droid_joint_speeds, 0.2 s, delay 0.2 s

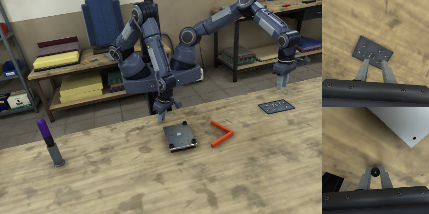R joints -36 64 -23 103 -4 39 -13, 377 -84 25, -22 -18 -96, 64 -77 0, 21. L joints 52 48 40 70 -51 69 14, 504 497 133, 0 0 -100, 34 -94 0, 30. Torso joints 536. Base. Camera 1398 -246 688, -85 14 -50, 23 97 -12

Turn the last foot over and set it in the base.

[0.05, 0.46, 0.00, -0.70, -0.02, 0.95, 0.06, 1.00, 0.00, 0.00, 0.00, 0.00, 0.00, 0.00, 0.00, 0.73, 0.000, 0.000, 0.000, 0.00]
